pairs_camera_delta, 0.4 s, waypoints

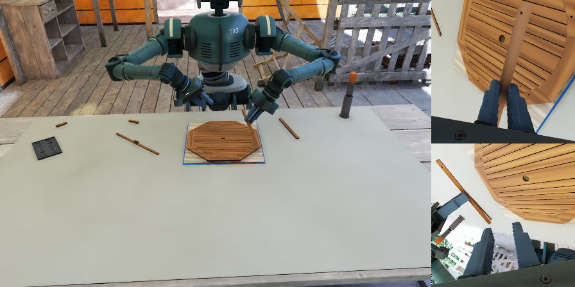R -35 -159 1320, 66 45 60, -75 39 53, 26. L 136 -97 1346, -57 72 39, 81 42 41, 12. Base. Camera 793, -1 -83 -55

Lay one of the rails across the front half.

R: position x=+29 y=+5 z=+15 rotation rx=-6.3 ry=-8.1 rz=-12.9 | L: position x=-79 y=-11 z=-11 rotation rx=-0.6 ry=-0.5 rz=+8.6 grip=-12 | base forward=+0 left=+0 turn_left=+0.0
